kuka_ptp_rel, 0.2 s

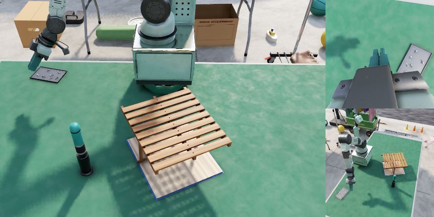R joints 94 43 13 122 -8 -21 -11, 106 -551 150, 24 -57 -79, -92 -39 0, 6. Camera 1165 22 910, -73 -2 -68, -2 100 0

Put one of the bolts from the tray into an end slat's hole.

PTP_REL {A1 -9.08, A2 -3.62, A3 -3.25, A4 0.57, A5 6.62, A6 4.80, A7 0.53}
GRIP(0.0)
